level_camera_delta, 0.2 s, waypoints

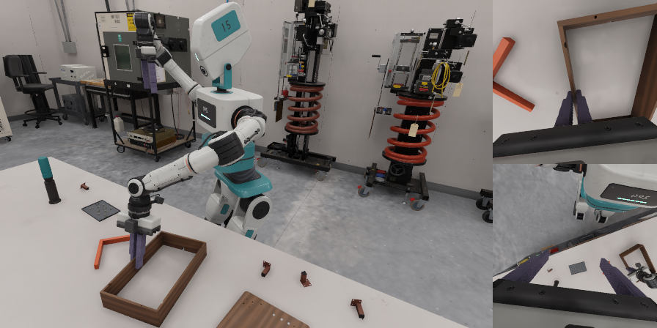R -412 178 1200, 0 100 0, 51 0 -86, 128. L -331 653 663, -8 97 -24, 95 0 -31, 9. Base. Camera 687, 1 40 92, 100 -4 0

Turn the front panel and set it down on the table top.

L500500500500500500491
